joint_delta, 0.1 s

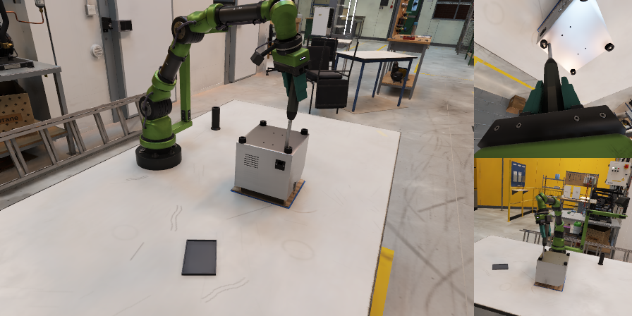R joints 7 27 -1 55 -126 -109 150, 505 -2 345, 19 30 -94, -84 54 0, 33. Camera 752 -830 563, -40 80 -45, 88 47 5

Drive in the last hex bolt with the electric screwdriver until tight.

R502505501491503493504467
